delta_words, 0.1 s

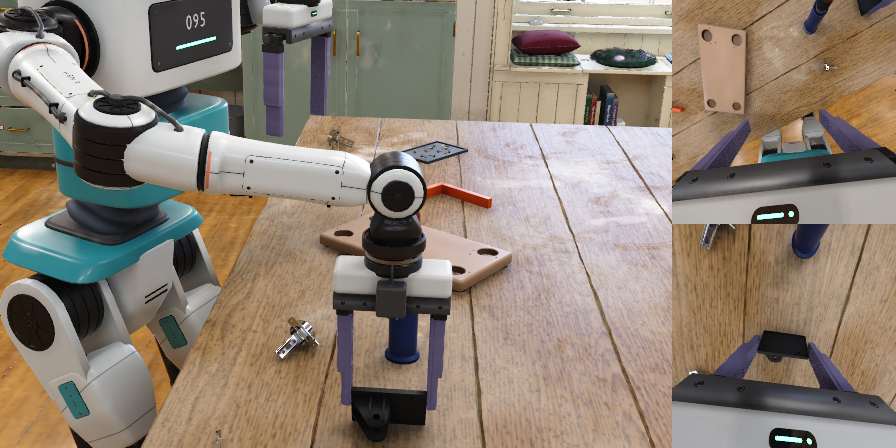R 67 571 915, 0 100 1, 100 0 -10, 87. L -53 340 1302, -1 100 0, -43 -1 -90, 128. Base. Camera 619, 0 36 93, 100 -1 0

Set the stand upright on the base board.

R left 2 up 16 away 3 ccw 1 close 10 L right 14 down 7 near 3 tipnear 1 ccw 11 tipleft 4 close 40 B500500500
